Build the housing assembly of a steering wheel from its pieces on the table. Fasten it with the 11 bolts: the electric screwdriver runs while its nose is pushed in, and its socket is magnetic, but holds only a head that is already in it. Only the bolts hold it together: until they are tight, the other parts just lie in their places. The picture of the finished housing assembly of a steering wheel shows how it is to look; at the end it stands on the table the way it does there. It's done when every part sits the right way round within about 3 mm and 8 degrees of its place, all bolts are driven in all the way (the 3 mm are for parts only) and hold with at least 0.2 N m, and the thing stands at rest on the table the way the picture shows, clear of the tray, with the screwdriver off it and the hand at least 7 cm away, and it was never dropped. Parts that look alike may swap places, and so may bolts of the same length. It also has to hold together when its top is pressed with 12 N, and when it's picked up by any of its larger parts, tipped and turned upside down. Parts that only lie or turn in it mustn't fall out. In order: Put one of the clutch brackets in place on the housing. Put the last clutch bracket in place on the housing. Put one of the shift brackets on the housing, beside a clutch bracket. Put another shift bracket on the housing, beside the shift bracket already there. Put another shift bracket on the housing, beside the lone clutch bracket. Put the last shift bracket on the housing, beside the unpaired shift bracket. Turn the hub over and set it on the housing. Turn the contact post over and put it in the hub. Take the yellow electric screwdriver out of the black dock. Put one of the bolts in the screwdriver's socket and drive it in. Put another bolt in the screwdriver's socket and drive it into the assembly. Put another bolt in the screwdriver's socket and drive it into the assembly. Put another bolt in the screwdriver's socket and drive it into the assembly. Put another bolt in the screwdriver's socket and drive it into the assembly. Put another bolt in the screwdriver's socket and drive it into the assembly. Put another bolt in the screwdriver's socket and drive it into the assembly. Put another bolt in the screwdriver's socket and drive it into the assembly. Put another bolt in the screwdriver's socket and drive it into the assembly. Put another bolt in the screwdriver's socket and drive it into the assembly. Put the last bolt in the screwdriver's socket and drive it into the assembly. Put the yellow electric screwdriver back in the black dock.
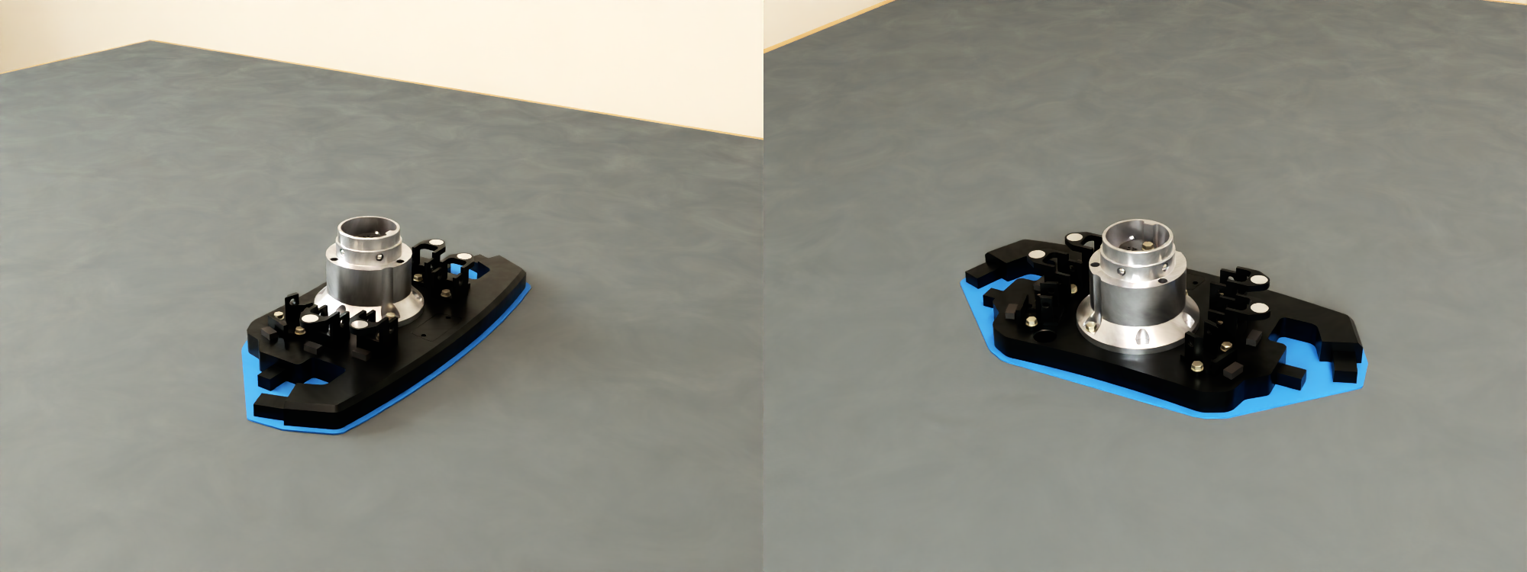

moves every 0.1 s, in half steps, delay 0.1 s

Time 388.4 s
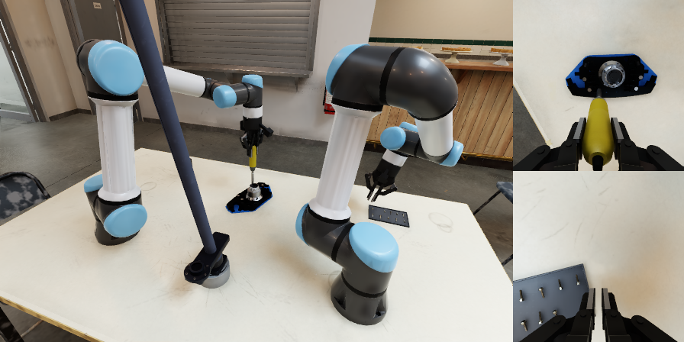C528 R619651474475596492415482550007 L496619509500600500437500422030

R565524474513478466500
R550530479511482469500
R530536486507488480500
R515534495503492487500
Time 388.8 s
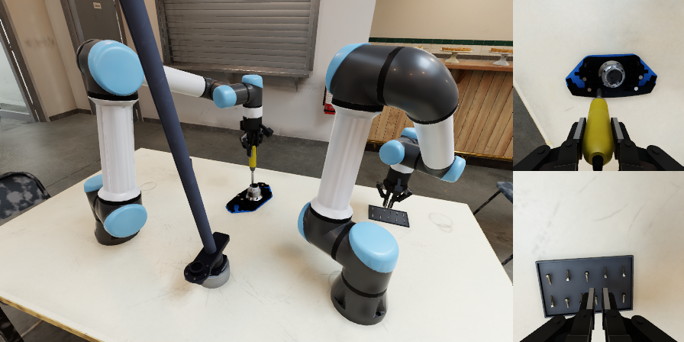C528 R631657469496600499407497536007 L496619509501600500437500422030

R506528500
R500518500
hold
hold
